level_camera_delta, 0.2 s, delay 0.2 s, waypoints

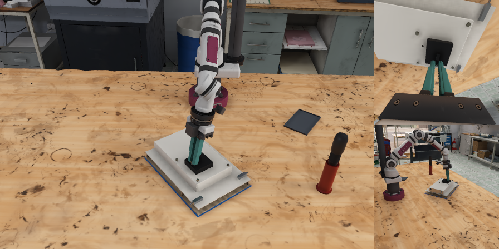R 22 715 787, -15 98 -11, 63 1 -78, 8. Camera 815, 0 60 80, 100 0 0

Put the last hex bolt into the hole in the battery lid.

R500500500500499500497
